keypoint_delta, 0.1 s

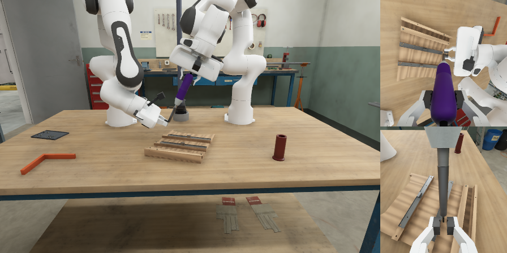R -109 296 893, 86 51 2, 3 0 -100, 10. L -9 118 898, -43 90 -2, -90 -43 -4, 33. Camera 1186, 0 33 94, 100 0 0

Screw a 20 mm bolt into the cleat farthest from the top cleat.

R484493500500500504501500495 L501500500531514502471486500
